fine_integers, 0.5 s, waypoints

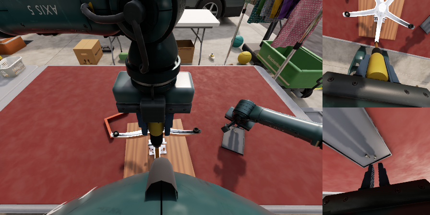R 522 -374 39, 33 -33 -88, 70 71 0, 12. L 272 11 366, -1 0 -100, -1 -100 0, 34. Base. Head 0 47. Camera 109 0 605, 68 0 -73, 0 -100 0
52169,-37412,3875,10127,24843,-2541,1200,27165,1080,36643,-31396,186,144,3433,0,0,0,9,8215

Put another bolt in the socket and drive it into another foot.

52203,-37341,2025,9538,25048,-2388,1200,27200,1209,37383,-31362,194,114,0,0,9,1,18,8205
